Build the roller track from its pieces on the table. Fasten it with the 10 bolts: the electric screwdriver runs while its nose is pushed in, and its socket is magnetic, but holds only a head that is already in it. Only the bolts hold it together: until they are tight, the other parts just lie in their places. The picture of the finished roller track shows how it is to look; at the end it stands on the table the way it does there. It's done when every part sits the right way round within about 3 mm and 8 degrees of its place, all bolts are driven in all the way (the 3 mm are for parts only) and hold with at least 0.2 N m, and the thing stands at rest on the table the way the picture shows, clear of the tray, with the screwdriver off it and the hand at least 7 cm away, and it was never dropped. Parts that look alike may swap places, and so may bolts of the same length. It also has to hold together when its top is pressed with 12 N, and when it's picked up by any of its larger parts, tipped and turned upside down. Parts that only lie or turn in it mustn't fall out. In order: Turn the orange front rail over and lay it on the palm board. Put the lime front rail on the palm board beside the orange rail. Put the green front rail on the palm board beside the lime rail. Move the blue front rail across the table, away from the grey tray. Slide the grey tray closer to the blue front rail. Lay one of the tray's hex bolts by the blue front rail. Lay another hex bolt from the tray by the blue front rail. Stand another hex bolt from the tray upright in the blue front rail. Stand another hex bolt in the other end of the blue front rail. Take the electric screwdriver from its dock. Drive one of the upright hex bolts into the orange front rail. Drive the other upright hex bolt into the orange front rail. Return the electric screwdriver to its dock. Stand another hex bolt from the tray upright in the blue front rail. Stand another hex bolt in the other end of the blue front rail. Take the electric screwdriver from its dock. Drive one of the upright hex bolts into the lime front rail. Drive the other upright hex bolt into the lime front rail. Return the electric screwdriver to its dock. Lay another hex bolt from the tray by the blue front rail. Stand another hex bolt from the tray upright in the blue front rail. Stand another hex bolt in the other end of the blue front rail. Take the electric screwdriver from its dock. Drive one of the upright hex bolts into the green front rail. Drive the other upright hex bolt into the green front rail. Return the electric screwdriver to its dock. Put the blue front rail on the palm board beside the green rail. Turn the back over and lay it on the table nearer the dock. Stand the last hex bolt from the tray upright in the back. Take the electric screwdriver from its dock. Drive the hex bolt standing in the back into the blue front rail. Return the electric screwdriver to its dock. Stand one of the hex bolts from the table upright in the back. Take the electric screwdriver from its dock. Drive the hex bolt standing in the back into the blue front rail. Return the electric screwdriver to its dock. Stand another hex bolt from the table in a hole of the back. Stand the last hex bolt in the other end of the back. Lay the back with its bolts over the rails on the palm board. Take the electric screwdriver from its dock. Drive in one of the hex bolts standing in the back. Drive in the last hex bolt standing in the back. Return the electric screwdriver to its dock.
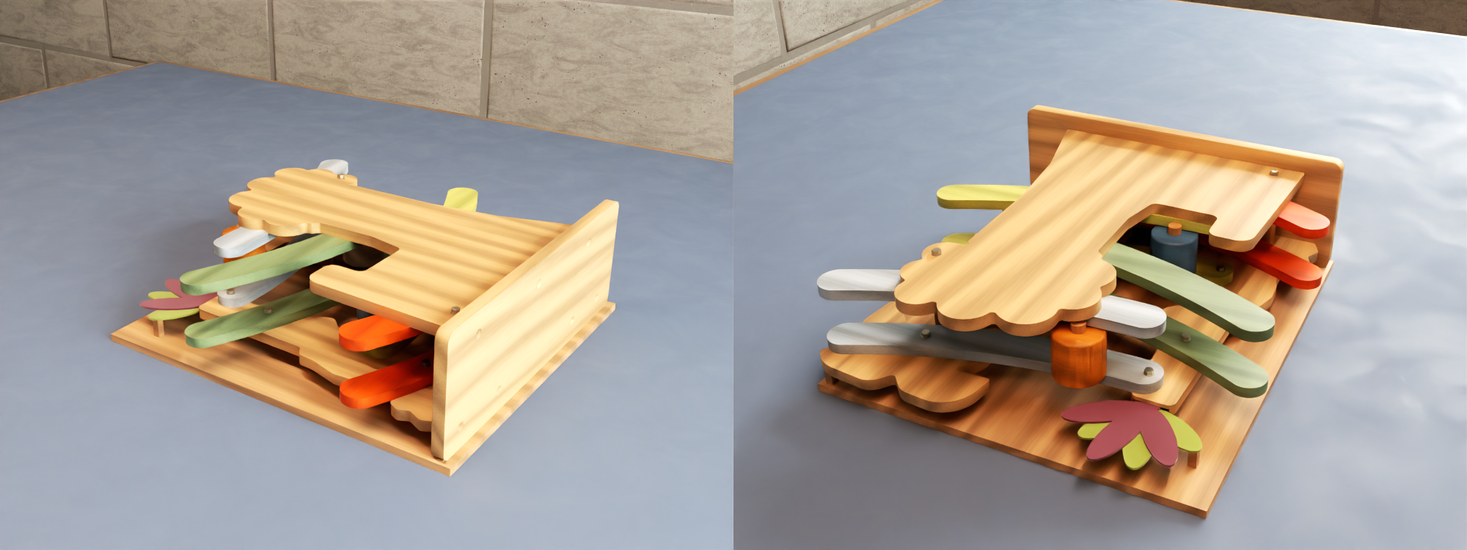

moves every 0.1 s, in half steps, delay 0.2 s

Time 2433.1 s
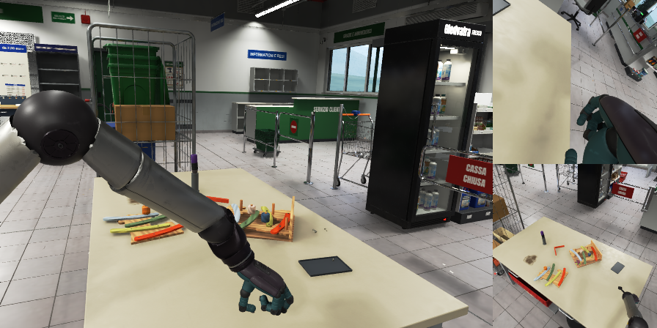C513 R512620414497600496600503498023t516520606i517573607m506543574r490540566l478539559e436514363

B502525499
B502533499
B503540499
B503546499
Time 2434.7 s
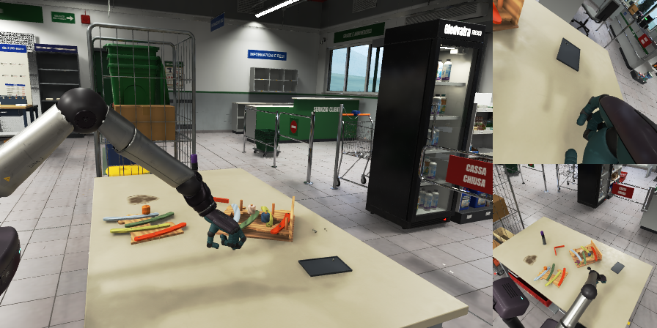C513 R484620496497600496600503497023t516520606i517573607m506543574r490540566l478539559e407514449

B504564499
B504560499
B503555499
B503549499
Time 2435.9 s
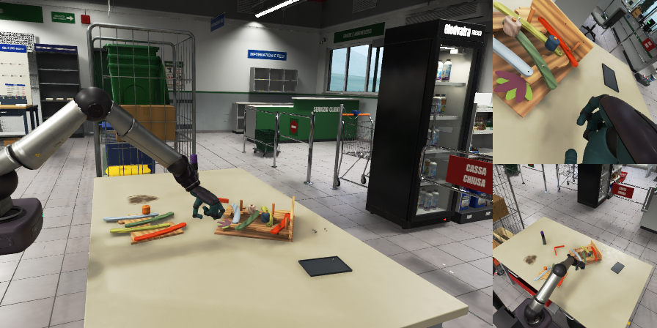C513 R467620548497600496600503496023t516520606i517573607m506543574r490540566l478539559e390514497

hold
hold
hold
hold
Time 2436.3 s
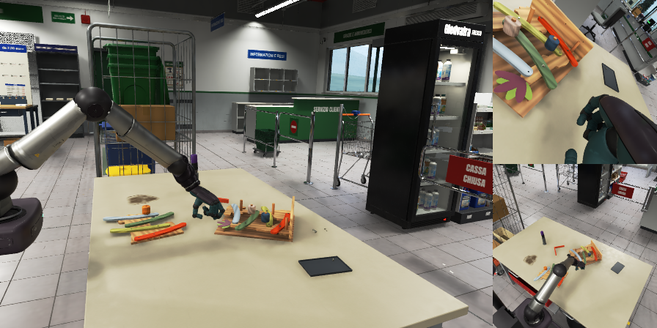C513 R467620547497600496600503496023t516520606i517573607m506543574r490540566l478539559e390514498

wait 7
Rt500499503i499503505
Rt502491512i498512514
Rt501480517i498524516
Rt500472513i500526510
Rt500477505i501515503
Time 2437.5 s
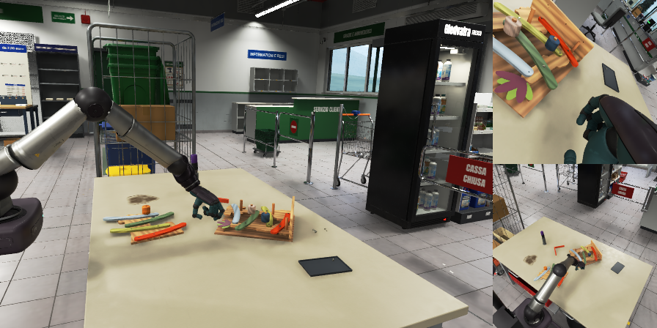C513 R467620547497600496600503496032t517515614i515582618m506543574r490540566l478539559e390514498

Rt498488500i501508499
Rt498495499
hold
hold
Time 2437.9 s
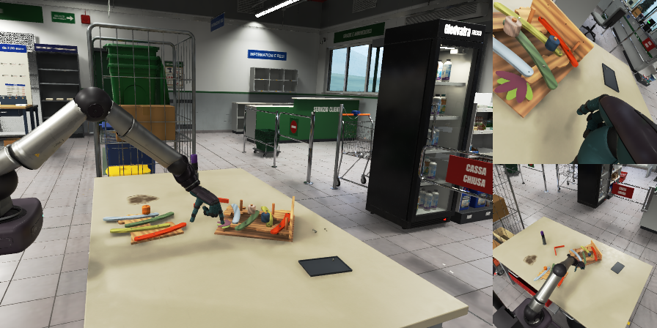C513 R467620547497600496600503496071t516489623i515605624m506543574r490540566l478539559e390514498

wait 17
R497496501501496498500
R494492501499492497500
R492488504500484493500
R488484507498476489500
R484480513497468486500
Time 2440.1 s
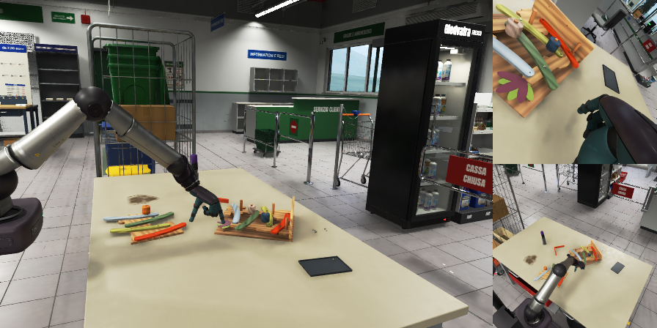C513 R467620548498600496600502499072t515488623i515606624m506543574r490540566l478539559e389513497

R481478518495462485500
R480480523495458485500
R479484525495456485500t500502501i500498501
R478488526494456487500
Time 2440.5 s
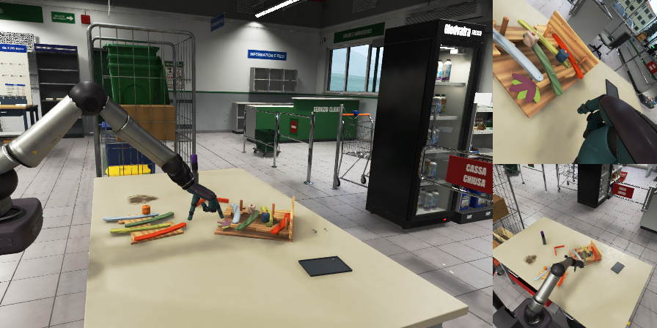C513 R465616550507600494598494518072t515488623i515606624m506543574r490540566l478539559e386509497

R476490530492456487500t500504501i500496501
R476492532492456487500
R475494534490456489500t500504501i500497501
R474496533489456491500t500506502i500497501
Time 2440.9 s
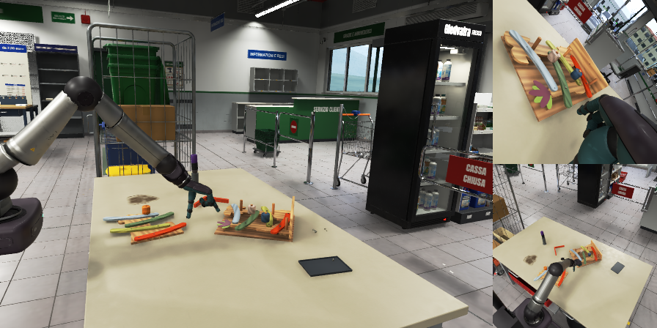C513 R462615555517598493589488543067t515490624i515601625m506543574r490540566l478539559e383507498

R472496532489456491500t500514503i500489502m501500497r500501498l501500498
R471496533490456493500t500524503i500478502r500500497
R471496533490456493500t501526502i501475502m500500497l501500497
R470498535489456495500t501523499i501479499m500500497r500500497
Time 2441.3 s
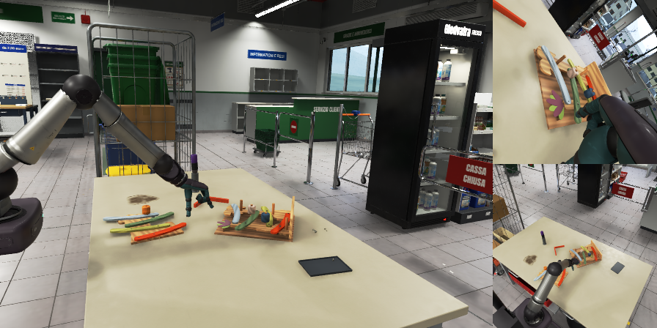C513 R458614561525597492574487566051t515501626i515591628m506543572r490540565l479539558e382506498

R469502537488454497500m500500497r500500497l501500498
R468502538487454498500t499485497i499518497m500500502r500500502l500500502
R468500541487456498500t498494499i498511499m500500502r500500504l500499502
R466500540487456498500t499495498i499504498r500501504l500500502
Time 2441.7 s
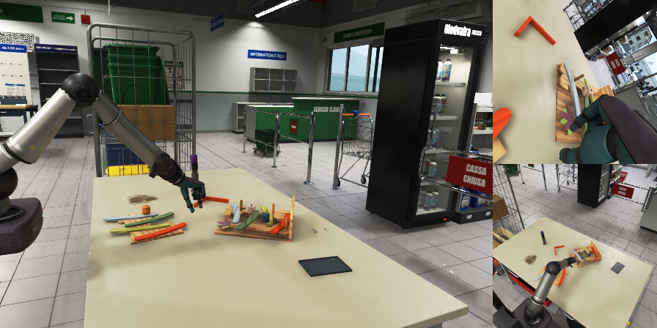C513 R453614568529595492553490584013t516527626i516566627m506543569r490540561l479539556e378504506

R468504538487456501500m500500503r500500502l500500502
R466508537486456503500t500489499i500508499e484512547
R466508537488456504500t500497500i500502500
R463506538487456506500t500493500i500507500
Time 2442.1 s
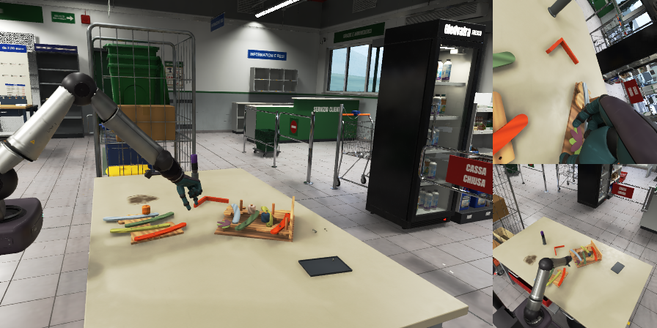C513 R448615575532595493529497596025t515519625i515575626m506543572r490540566l479539559e373505517

R465506539487456506500t501500500i500500499
R463506538488456507500t500499500i500501500
R461510537489456510500t500503500i500497500e504524531
R464512534489456510500t500507499i500495500
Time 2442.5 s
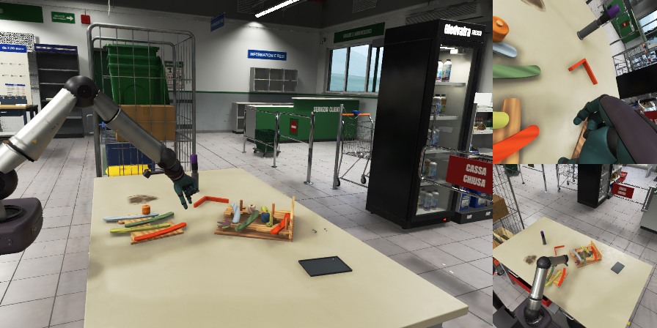C513 R442616582531595494503506600035t515512625i515582625m506543574r490540566l479539559e372508522

R465514535490456512500t501514498i501487499m500500498r500500497l500500498
R465514535491456513500t501523496i502478496m500500497
R465514535491456513500t501522495i502479495m500500497r500500497l501500497
R464514534493456514500t499491501i499508501m500500502r500500502l500500502
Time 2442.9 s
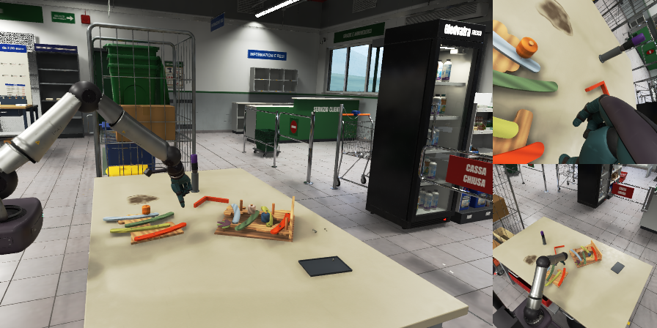C513 R435618589526596495476512596021t516522623i515572625m506543573r490540565l479539558e373513527

R462516532495456516500t499483503m500500502r500500502l500500502
R464518534495458518500m500500502
R466520533495458518500m500501501r500500501l500500501
R466524533497458519500
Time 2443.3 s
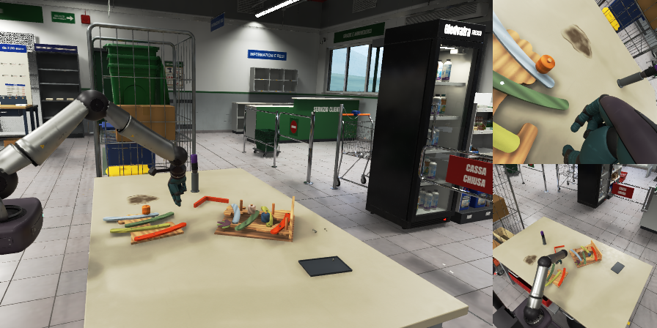C513 R429621595519598497450513586023t515521624i515574625m506543573r490540565l479539559e377520531

R466526530500458519500
R467532529500460519500
R468536527501464517500
R470538523500472514500
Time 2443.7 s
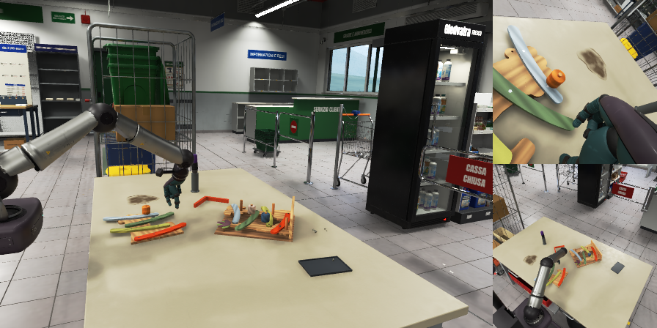C513 R423626602508600498429507570028t515517624i515576625m506544574r490540566l479539560e382532535

R474534521502480511500
R481526514501488506500
R490518508501494503500
R495510504
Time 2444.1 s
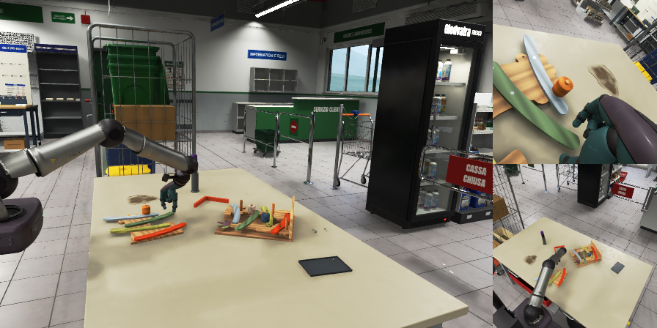C513 R418632606500600499418501558028t515517624i515576625m506544574r490540566l479539560e385543539

R497504501
hold
hold
hold
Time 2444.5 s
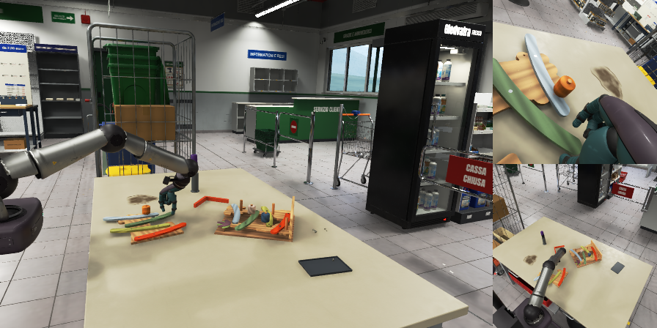C513 R417634607500600499417500556028t515517624i515576625m506544574r490540566l479539560e385545539

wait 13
R499502497e497506505
R499506497
R499514497
R499520497
R499520497
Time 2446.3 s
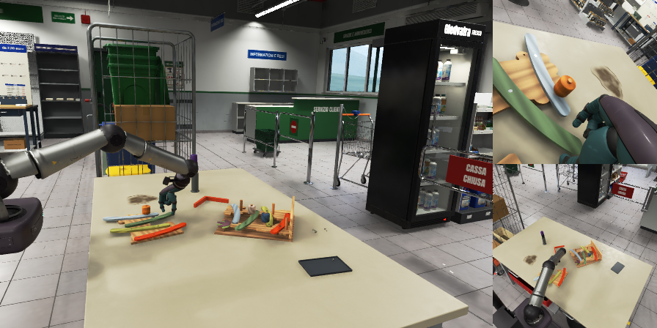C513 R417635607500600499417500556028t515517624i515576625m506544574r490540566l479539560e385546540

R499516497
hold
hold
hold
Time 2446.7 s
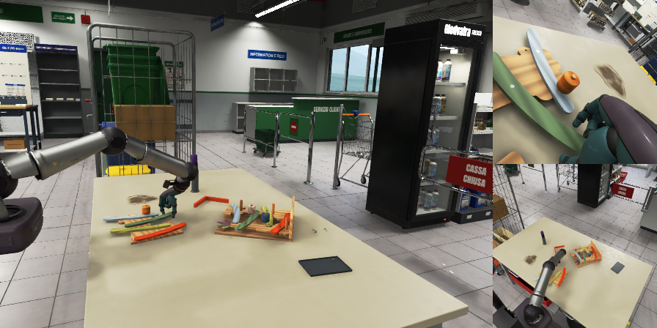C513 R417639607500600499417500556028t515517624i515576625m506544574r490540566l479539560e385548540

Rt500503500i500498500
Rt501513498i501488498m500500499r500501498l500500498
Rt502525494i503476494m500500497r500500497l501500497
Rt503533489i504469489r500500497
Rt499494502i499505502m500500502r500500502l500500502
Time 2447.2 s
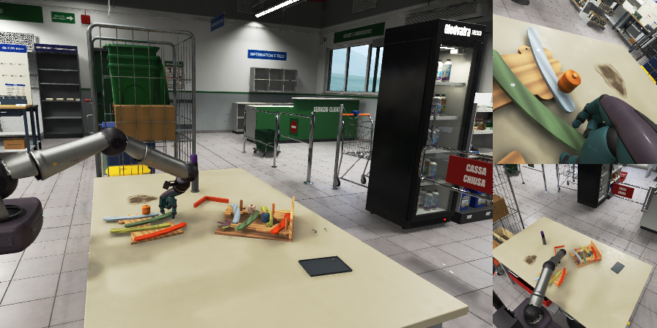C513 R417639607500600499417500556017t515525623i515569624m506544573r490540565l479539559e385548540

Rt499492502i500508503m500500502r500500502l500500502
Rt500504500i501496500
Rt502521494i503479494m500500497r500501498l500501498
Rt502524493i503477493r500500497l501500497
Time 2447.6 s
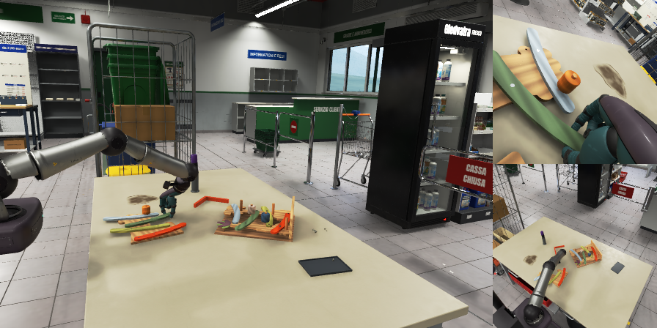C513 R417639607500600499417500556019t515524624i515571626m507544573r490540565l479539559e385548540

Rt503530488i505471488m500500497r500500497l501500497
Rt503530488i505471487m500500497r500500497l501501498
Rt503531488i506470487m500500497r500500497l500500498
R499496497m500500497l500500498
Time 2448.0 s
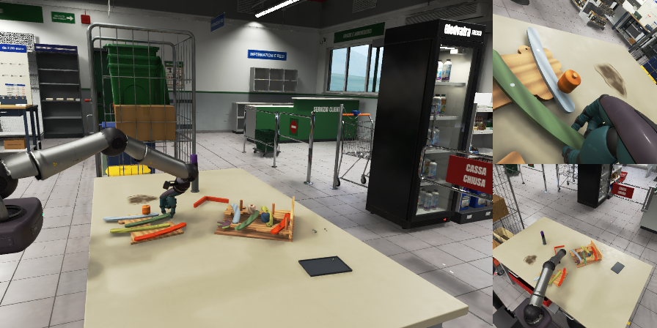C513 R417639607500600499417500556011t515529623i515565625m507544570r490540562l479539556e385548540

R499492497m500500497r500500497l500500498
R502488497500500500500t503532487i505472488m500500497l500501498
R501480498m500500497r500501497l500501498
R499470497l500501498
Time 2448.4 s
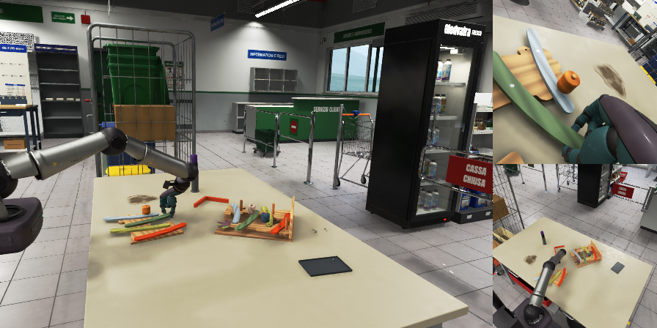C513 R417638607499600500417500556010t515529624i515564624m507544566r490540559l479540554e385548540

R498464496m500501498
R496456495t502531487r499501499l500501499
R496450495
R498446496r500502499
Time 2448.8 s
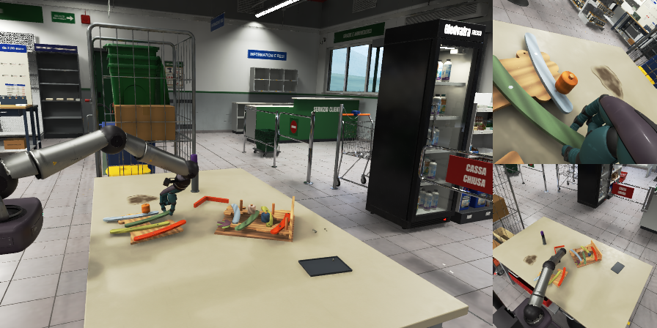C513 R417634607499600500418500557010t516529624i517564625m507544563r490541557l479541551e385544539

R498442496
R497438493i503470487
R496432488
R494428484e485458490
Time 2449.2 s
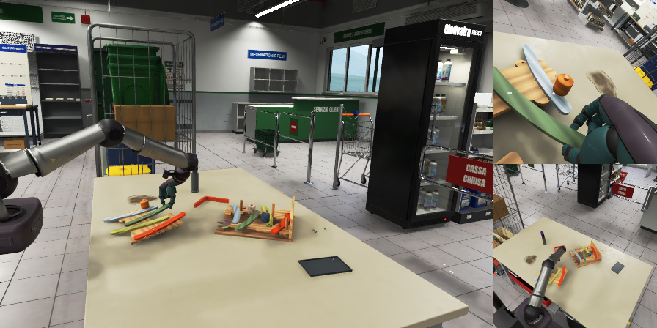C513 R417625607500600500418500557010t516530624i517565625m507545563r490543556l478542551e383538538

R492428483t502529488
R489428483
R486428481
R484428477
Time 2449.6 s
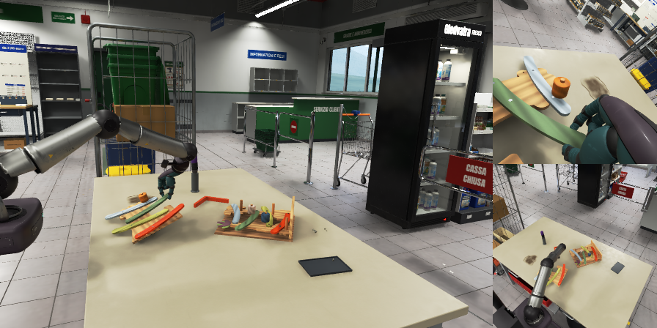C513 R416615605500600500418500557010t516530624i517565625m507545563r490543556l478542551e381532536

R483428475
R483430475
R483430472
R479434470
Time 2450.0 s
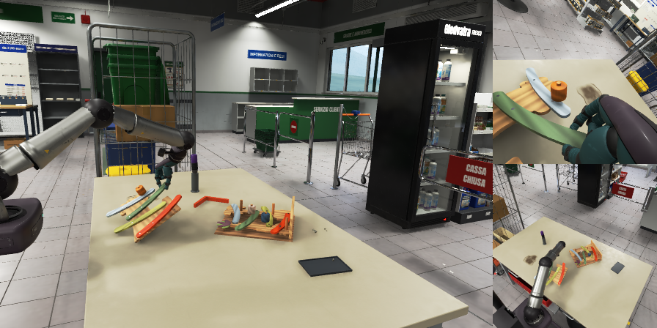C513 R414602601500600500418500557010t516530624i517565625m507545563r490543556l478542551e377521532

R479436467
R475440465e472454477
R475444462
R471446460t503529488
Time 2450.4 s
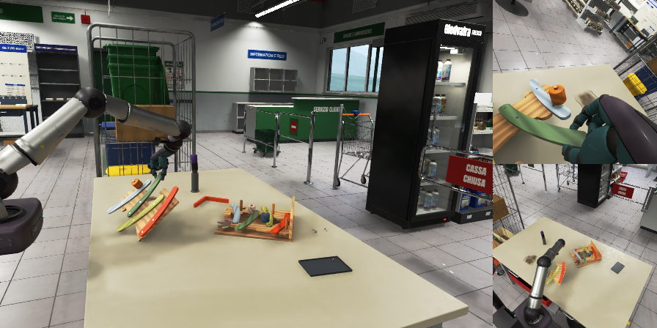C513 R410591596500600500418500557010t516530624i517565625m507545563r490543556l478542551e372512527

R468448457
R468450455
R465456451
R465462448
